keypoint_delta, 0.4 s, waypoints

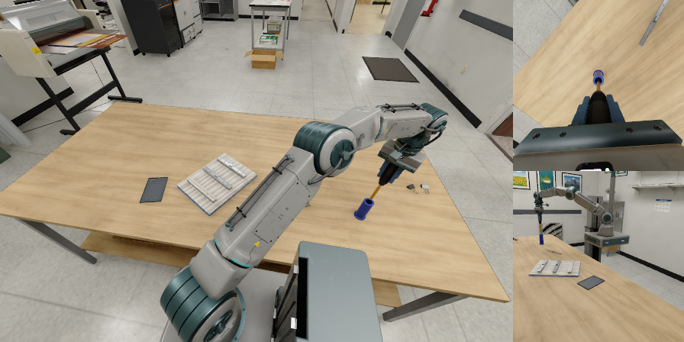R 446 528 471, 0 100 0, -69 0 72, 29. Base. Head -80 47. Camera 785, 0 73 68, 100 0 0

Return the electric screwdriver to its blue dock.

R500563499494500508508501493 B500500500
